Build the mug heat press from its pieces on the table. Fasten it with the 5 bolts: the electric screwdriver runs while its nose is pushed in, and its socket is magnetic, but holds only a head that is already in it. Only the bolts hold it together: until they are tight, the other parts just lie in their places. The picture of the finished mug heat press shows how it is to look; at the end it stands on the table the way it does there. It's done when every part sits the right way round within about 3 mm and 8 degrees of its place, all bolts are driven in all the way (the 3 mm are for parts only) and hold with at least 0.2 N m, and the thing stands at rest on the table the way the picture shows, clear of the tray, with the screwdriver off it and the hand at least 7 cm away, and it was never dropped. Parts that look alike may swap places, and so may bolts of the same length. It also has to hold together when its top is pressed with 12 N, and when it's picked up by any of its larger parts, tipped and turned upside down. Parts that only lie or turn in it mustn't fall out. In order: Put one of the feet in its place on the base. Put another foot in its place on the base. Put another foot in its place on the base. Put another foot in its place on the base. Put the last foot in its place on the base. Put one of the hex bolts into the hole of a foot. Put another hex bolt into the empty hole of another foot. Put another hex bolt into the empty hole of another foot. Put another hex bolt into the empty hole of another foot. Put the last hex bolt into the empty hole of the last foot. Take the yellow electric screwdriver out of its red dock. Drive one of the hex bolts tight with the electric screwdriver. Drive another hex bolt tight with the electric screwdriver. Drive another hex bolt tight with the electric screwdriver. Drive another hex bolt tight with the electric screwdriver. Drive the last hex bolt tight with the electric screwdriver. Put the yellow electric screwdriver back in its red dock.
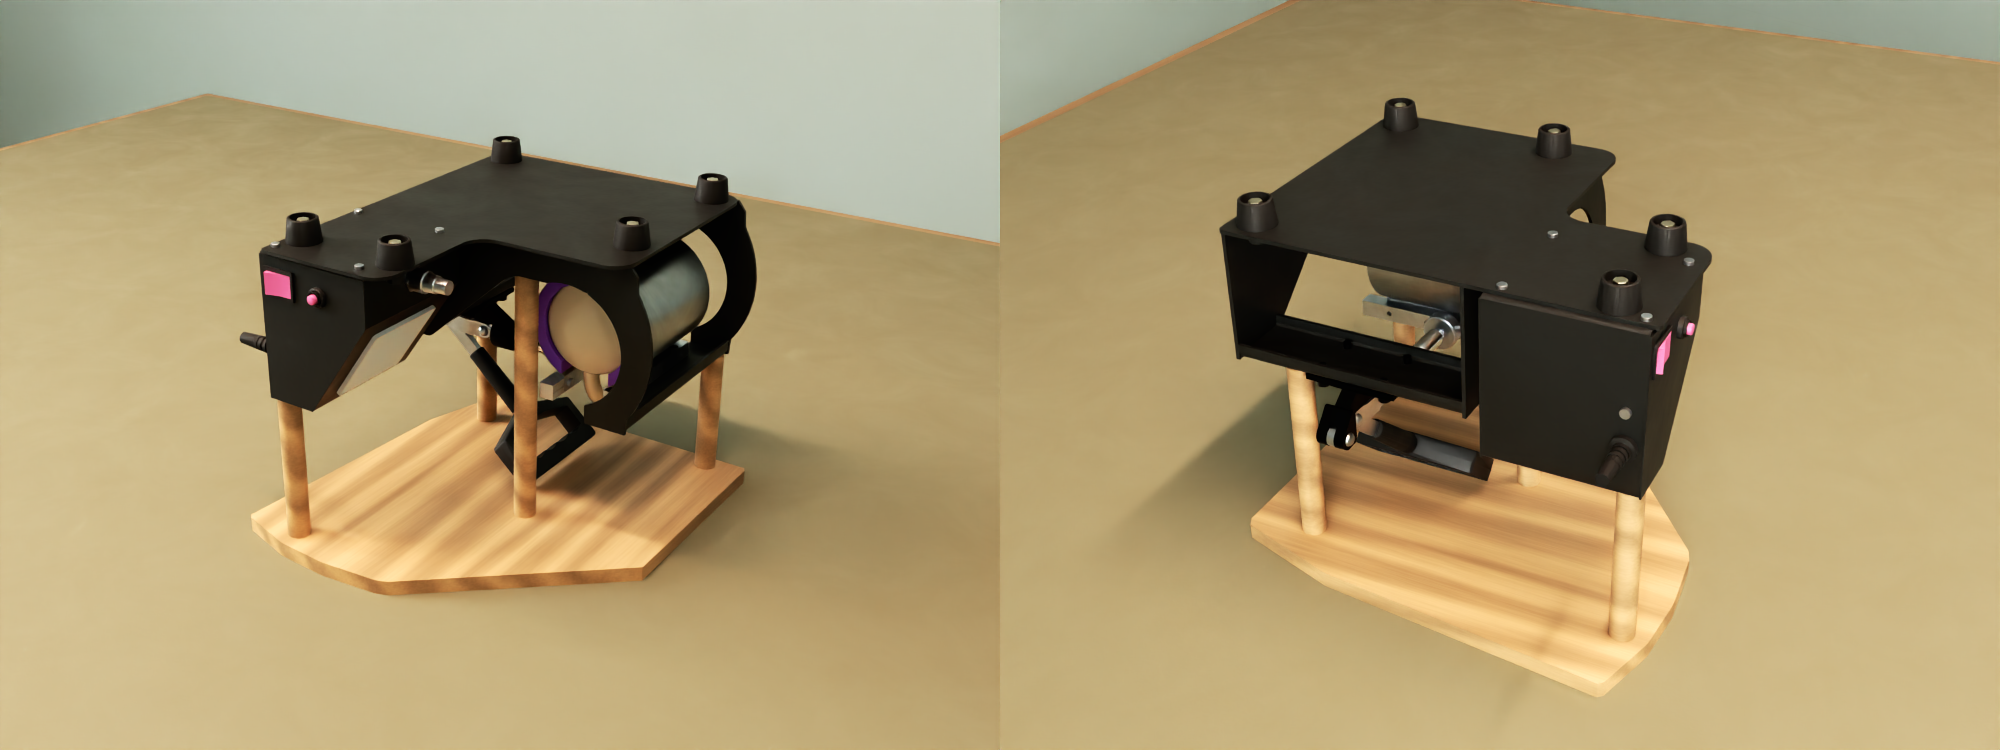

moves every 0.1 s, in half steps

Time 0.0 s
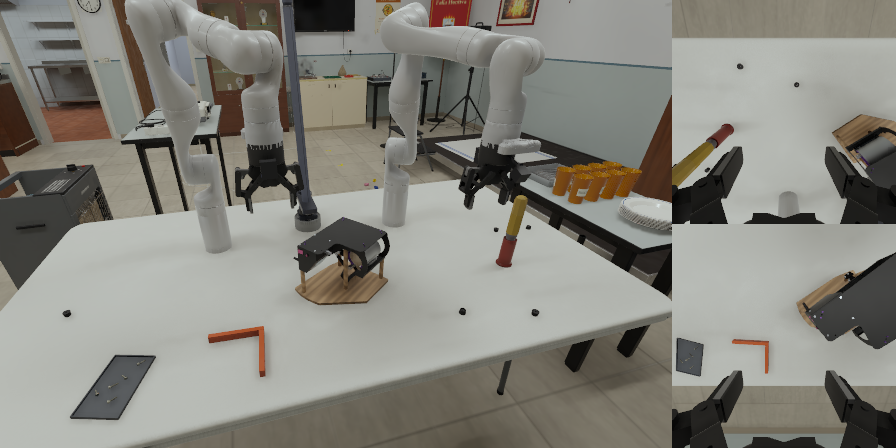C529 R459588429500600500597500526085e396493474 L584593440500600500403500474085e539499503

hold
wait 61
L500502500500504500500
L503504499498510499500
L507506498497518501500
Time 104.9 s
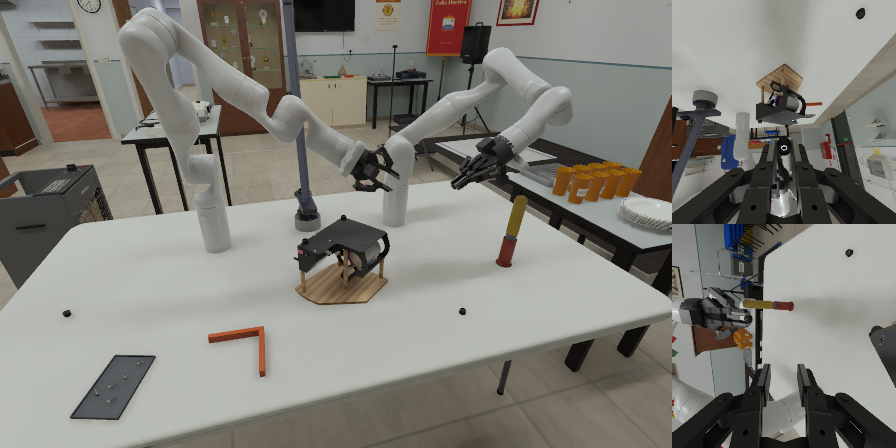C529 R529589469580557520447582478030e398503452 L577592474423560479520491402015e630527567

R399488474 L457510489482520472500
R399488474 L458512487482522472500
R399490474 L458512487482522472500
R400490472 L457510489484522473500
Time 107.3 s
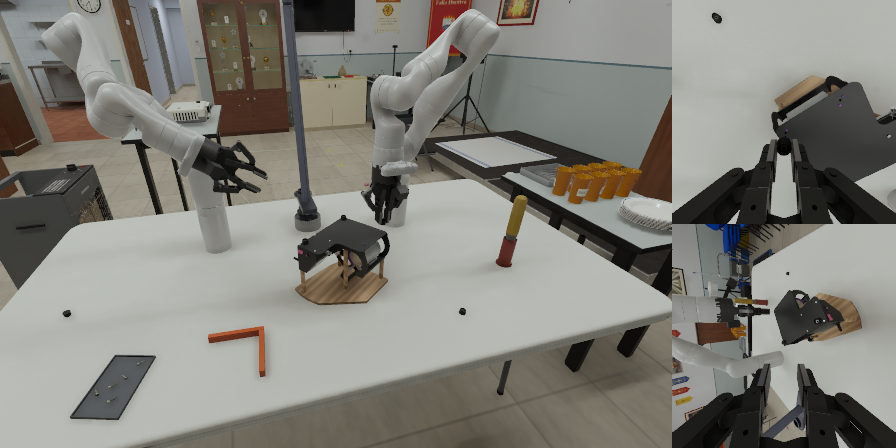C529 R448579448580557521447582478030e338503487 L526612459499600500405499467015e583503506

L496522501501506498500
L498514499
L498508499
hold
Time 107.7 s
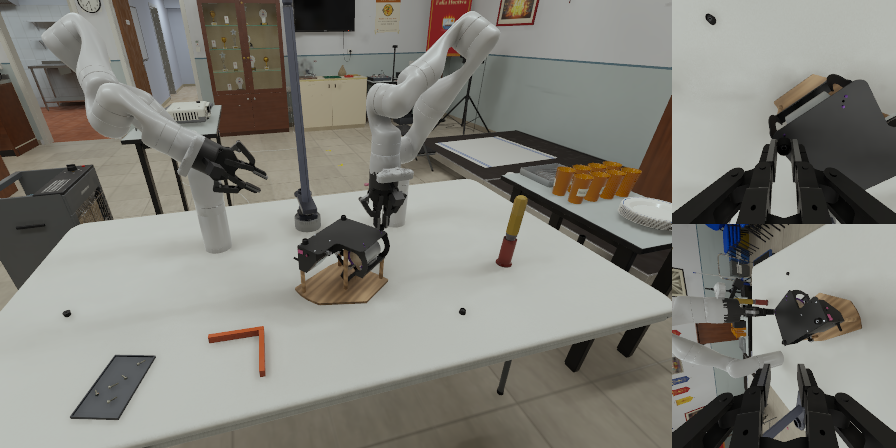C529 R448579448580557521447582478030e338503487 L525615459500600500405500470015e583504503

hold
hold
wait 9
L502502501
L502504501
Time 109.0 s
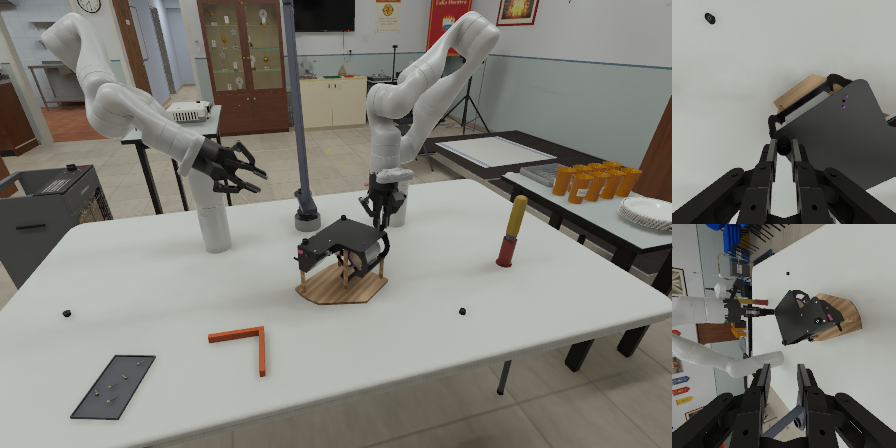C529 R448579448580557521447582478030e338503487 L525615459500600500405500470015e583504503

L503506499
L503506499
L500504500
hold
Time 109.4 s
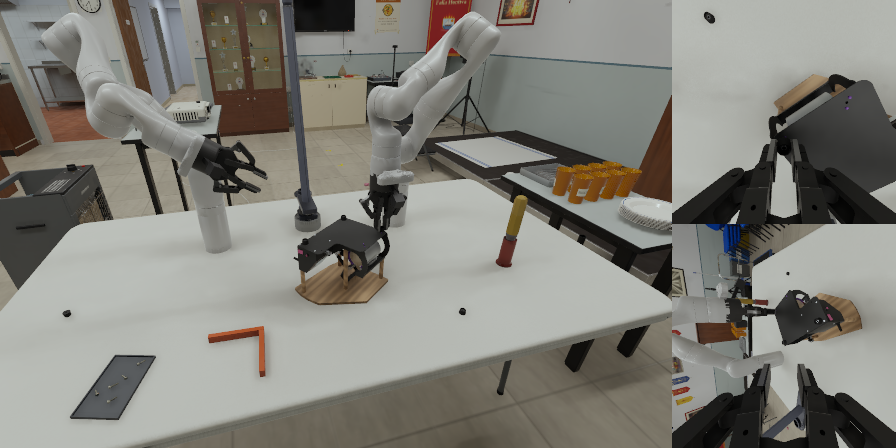C529 R448579448580557521447582478030e338503487 L525616459500600500405500470015e583505502

hold
hold
L500500500
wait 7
L500500500497500501500
L500502500
hold
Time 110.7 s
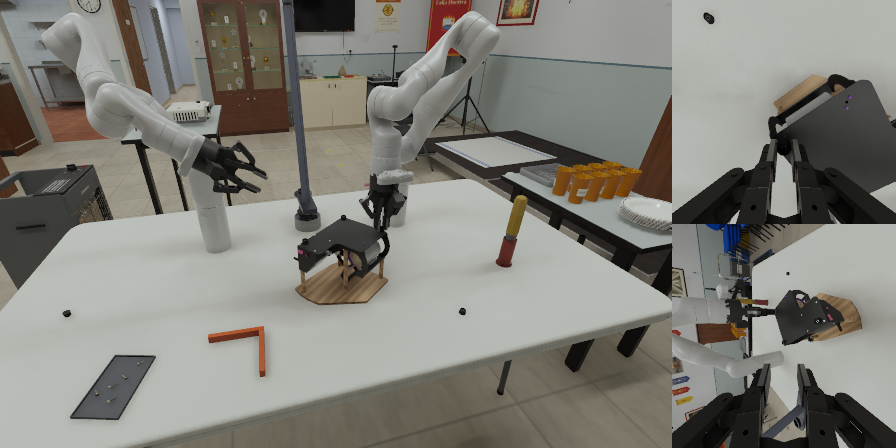C529 R448579448580557521447582478030e338503487 L525617459500600499405500470015e583504503

L500502500
L500504500
L500504500
L500504500
